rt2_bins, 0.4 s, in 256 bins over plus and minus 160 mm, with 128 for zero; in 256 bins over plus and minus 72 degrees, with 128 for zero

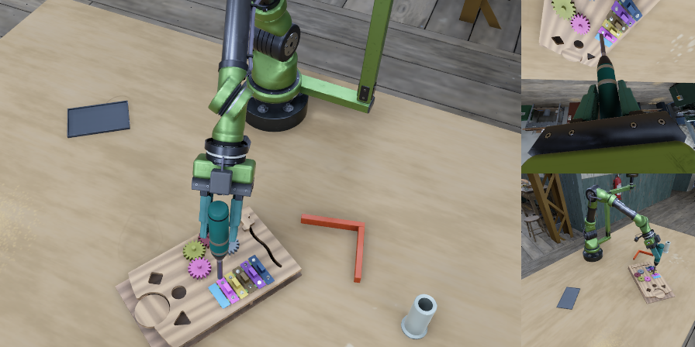R 498 119 208, 55 14 -82, -30 95 -4, 37. Camera 936 397 993, -57 -26 -78, -42 91 0

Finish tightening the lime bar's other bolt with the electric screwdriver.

0 127 117 127 132 129 128 254
